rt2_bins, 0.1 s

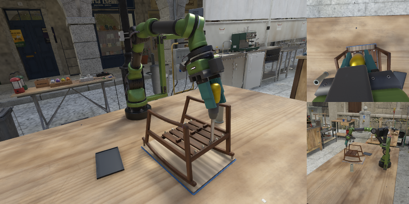R 580 22 247, 36 7 -93, 18 -98 0, 39. Camera 871 -317 416, -84 41 -35, 47 88 -9

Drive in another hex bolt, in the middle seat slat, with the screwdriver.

0 128 127 132 128 128 128 177
